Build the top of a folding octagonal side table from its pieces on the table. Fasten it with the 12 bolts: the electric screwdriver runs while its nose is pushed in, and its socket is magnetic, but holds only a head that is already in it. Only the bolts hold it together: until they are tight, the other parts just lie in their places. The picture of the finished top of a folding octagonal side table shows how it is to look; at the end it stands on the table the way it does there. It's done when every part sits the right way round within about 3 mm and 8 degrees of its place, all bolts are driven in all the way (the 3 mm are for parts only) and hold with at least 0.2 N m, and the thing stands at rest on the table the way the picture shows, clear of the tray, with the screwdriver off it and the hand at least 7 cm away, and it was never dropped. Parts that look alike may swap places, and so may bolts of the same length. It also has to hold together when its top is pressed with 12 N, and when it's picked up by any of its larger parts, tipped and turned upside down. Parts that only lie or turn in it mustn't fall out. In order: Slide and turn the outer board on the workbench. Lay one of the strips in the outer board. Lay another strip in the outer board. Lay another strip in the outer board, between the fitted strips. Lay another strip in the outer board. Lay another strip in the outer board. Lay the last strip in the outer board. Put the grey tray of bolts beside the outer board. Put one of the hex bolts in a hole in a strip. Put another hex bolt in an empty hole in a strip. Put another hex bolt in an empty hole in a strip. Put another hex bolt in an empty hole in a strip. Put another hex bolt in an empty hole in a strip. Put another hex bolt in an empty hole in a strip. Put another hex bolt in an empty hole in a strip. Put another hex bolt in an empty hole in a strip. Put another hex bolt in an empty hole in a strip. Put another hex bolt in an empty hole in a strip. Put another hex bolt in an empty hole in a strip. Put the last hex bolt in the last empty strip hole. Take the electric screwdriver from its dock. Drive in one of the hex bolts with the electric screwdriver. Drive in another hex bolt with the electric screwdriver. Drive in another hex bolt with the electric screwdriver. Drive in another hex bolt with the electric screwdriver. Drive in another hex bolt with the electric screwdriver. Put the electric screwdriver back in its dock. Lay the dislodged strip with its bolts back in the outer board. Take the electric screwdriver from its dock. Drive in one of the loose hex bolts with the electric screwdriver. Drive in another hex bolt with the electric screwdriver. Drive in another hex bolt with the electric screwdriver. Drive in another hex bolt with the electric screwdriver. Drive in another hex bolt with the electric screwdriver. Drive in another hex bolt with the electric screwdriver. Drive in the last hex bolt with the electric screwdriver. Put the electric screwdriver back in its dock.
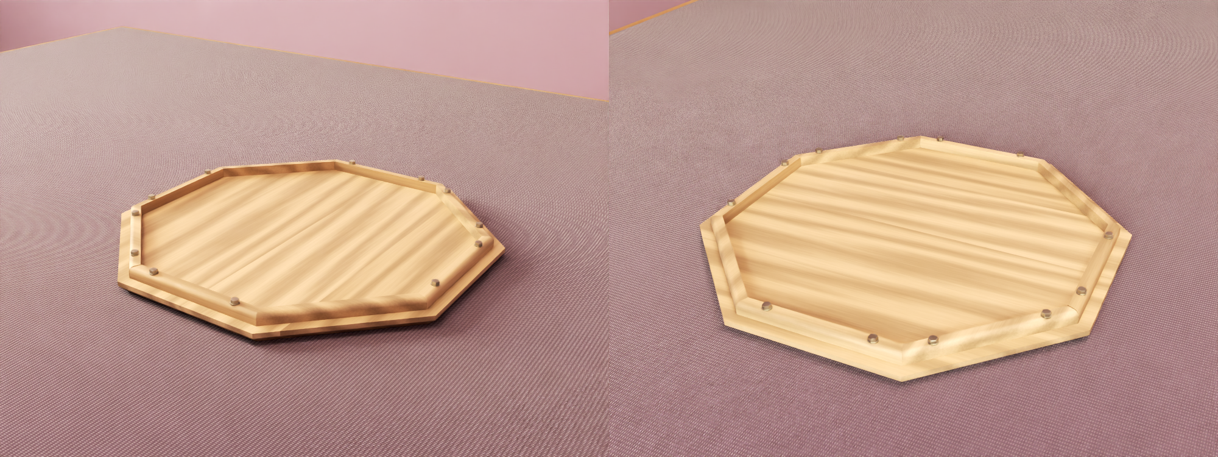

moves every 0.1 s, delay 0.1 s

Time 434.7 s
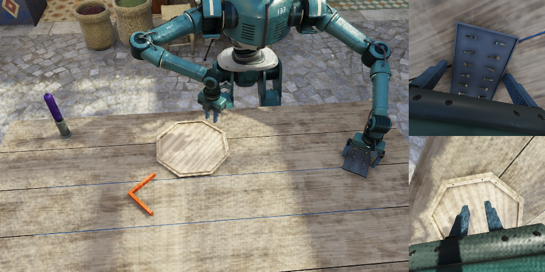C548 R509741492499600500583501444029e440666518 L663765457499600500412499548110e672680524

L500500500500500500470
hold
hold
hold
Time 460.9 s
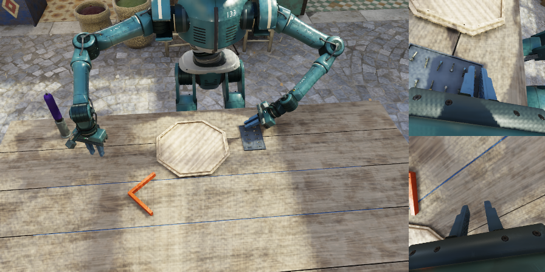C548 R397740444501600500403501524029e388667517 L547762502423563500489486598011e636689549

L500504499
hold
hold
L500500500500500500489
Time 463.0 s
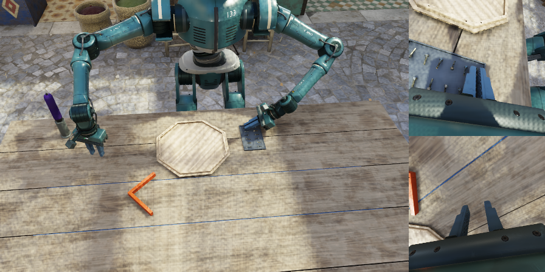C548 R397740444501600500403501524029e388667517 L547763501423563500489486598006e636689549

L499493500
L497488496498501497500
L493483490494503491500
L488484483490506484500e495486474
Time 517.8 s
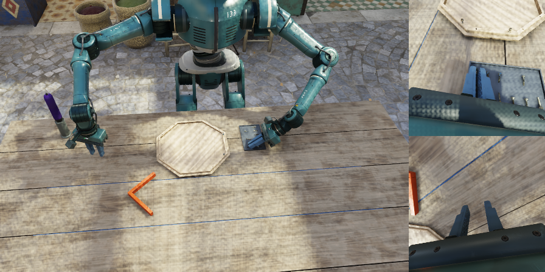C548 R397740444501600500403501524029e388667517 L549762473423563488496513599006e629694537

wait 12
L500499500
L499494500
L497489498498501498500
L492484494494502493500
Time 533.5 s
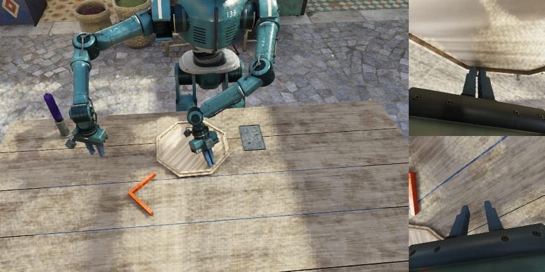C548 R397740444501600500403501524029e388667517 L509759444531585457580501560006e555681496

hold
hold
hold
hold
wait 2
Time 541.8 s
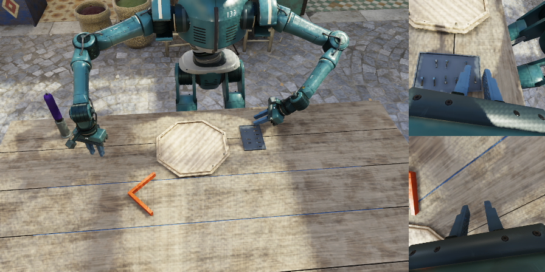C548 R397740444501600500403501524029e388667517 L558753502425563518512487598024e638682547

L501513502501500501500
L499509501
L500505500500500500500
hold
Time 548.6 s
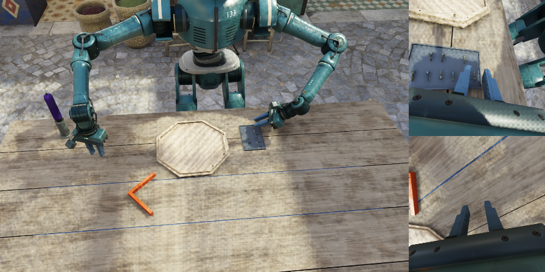C548 R397740444501600500403501524029e388667517 L558756502424563517511487599012e637683547

L500504501501493500500
L500506501501491500500
L501508502501489500500
L500508501500490500500
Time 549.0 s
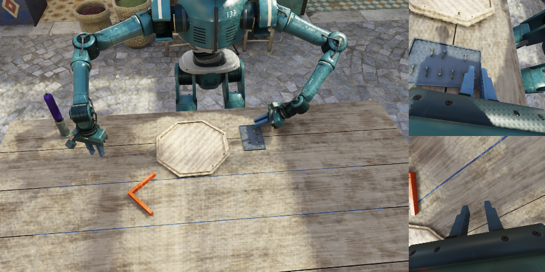C548 R397740444501600500403501524029e388667517 L558758502423563510501486599011e638683550

L500508501500492500500
L501507500500495500500
L501506500
L500505500
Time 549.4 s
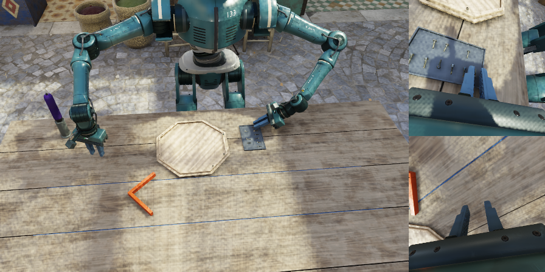C548 R397740444501600500403501524029e388667517 L558762503422563502491486599011e638684552

hold
hold
L500500499500500500489
hold
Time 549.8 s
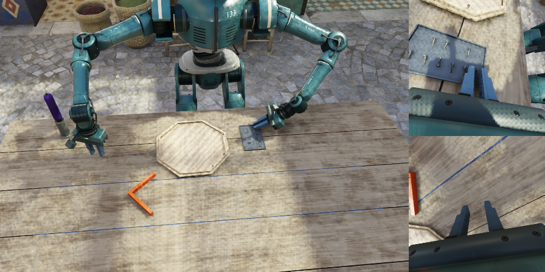C548 R397740444501600500403501524029e388667517 L558763503422563502491486599011e638684551

hold
hold
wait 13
L500498500
L500494500e502494499
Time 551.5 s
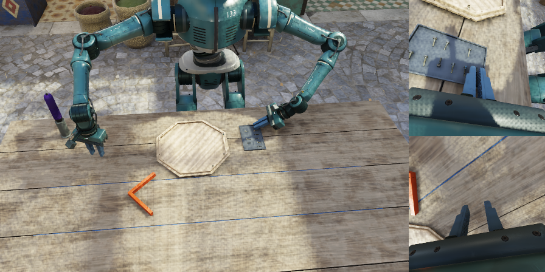C548 R397740444501600500403501524029e388667517 L558763502422563502491486599006e638684551

L498489497498501499500
L491484492493505498500
L481482487486509496500
L470486480478514495500
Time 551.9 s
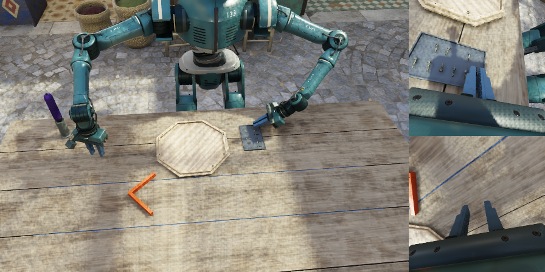C548 R397740444501600500403501524029e388667517 L556757500424565501496493600006e638682549

L463491474473518493500
L461494470471520492500
L461495468470521491500
L460497469471521490500
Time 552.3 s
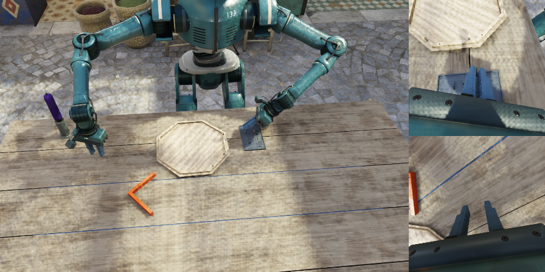C548 R397740444501600500403501524029e388667517 L540753489430571494523530593006e632685535

L459499471471521489500e471503458
L460501472472522488500
L460500471473523488500
L461498470474523487500
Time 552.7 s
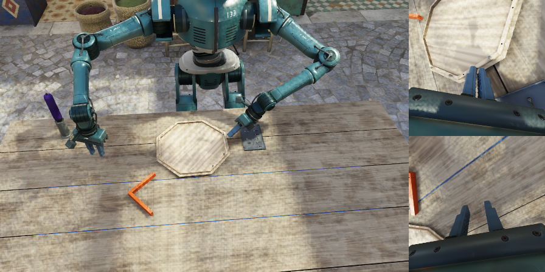C548 R397740444501600500403501524029e388667517 L521753475440578483559557557006e618686518

L461497470475523486500
L461496470476523485500
L460495470477524484500
L461495470477524483500
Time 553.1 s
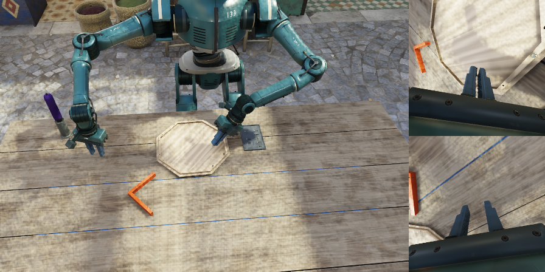C548 R397740444501600500403501524029e388667517 L506751463449582475581556517006e599684503

L462495471478525483500
L462496472479525482500e445480480
L461495471480525482500
L461496470481524481500
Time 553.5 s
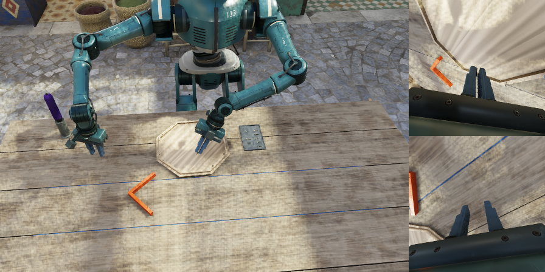C548 R397740444501600500403501524029e388666517 L489749451459585466590531471006e576676495

L464500473483522482500
L470505479487519485500
L480511486491513490500
L490516493495506495500
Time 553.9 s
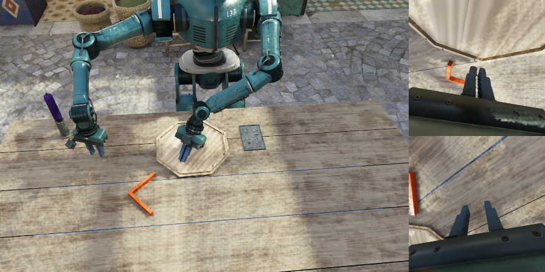C548 R397741444501600500403501524029e388666517 L474751441469585458579499439006e556675494

L497516498
L500511501
L501506501
hold
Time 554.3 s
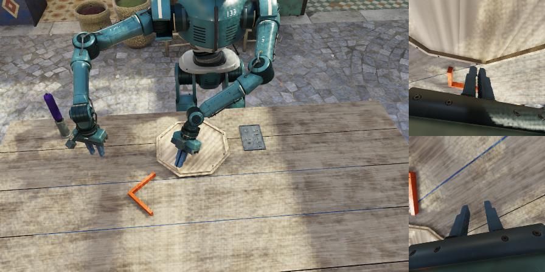C548 R397740444501600500403501524029e388666517 L473755441469585456579497438006e554678496

hold
hold
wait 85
L500501500
L499502500
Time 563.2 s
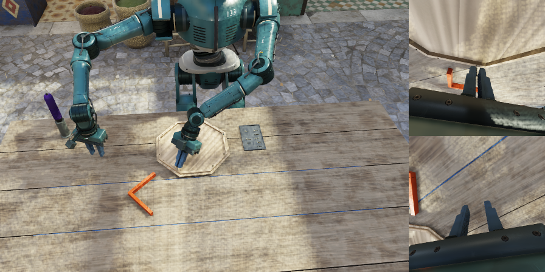C548 R397740444501600500403501524029e388666517 L474756441469585456579497438006e554678496

L499502500
L499502499
L500502499
hold
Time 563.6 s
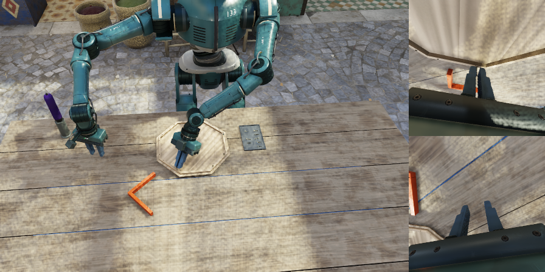C548 R397740444501600500403501524029e388666517 L473757440469585457579497438006e553679496

L500501500
L500501499
hold
L501500500
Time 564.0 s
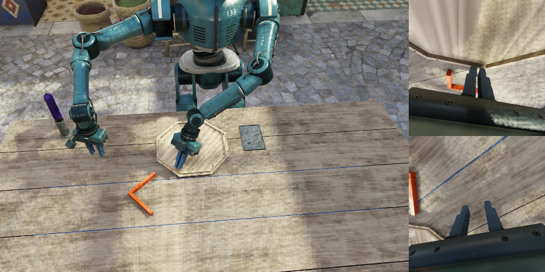C548 R397740444501600500403501524029e388666517 L473757440469585457579497438006e553679496

hold
L501501501
L500501501
L499501500
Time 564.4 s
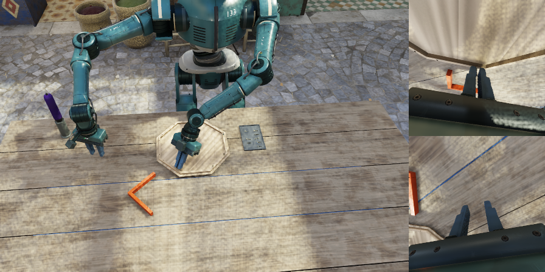C548 R397740444501600500403501524029e388666517 L473757441469584456579497438006e553679496

hold
L499500499
hold
hold
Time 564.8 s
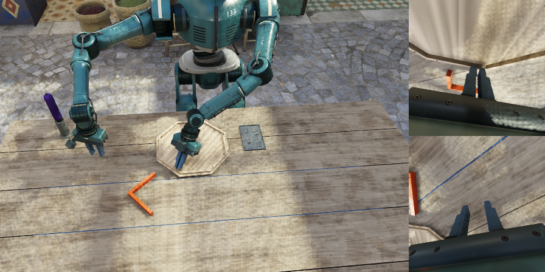C548 R397740444501600500403501524029e388666517 L473757440469585457579497438006e553680496

L500500500
hold
L500501500
L500502500
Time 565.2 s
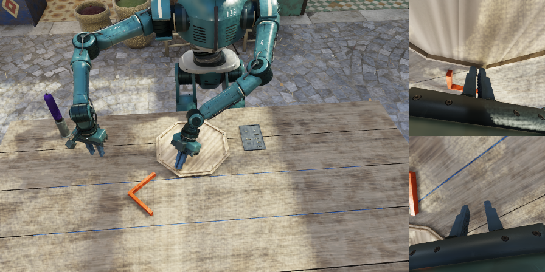C548 R397740444501600500403501524029e388666517 L473757440469585456579497438006e553680496

L500503500
L500503500
hold
L500502500
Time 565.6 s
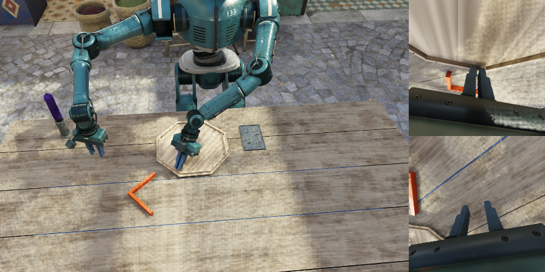C548 R397740444501600500403501524029e388666517 L473758440469585456579497438006e552680496

hold
hold
hold
hold
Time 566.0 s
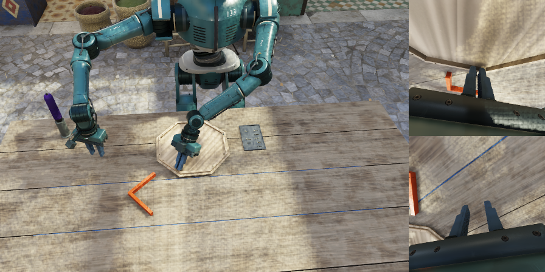C548 R397740444501600500403501524029e388666517 L473759440469585456579497438006e552681496

hold
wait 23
L500500500500500500514
L500500500500500500507
hold
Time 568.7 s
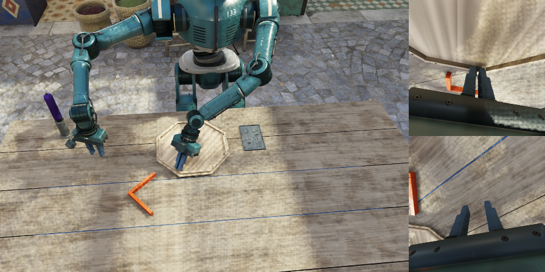C548 R397740444501600500403501524029e388666517 L473759440469585456579497438015e552681496

hold
L500499500
L500496501
L502491502
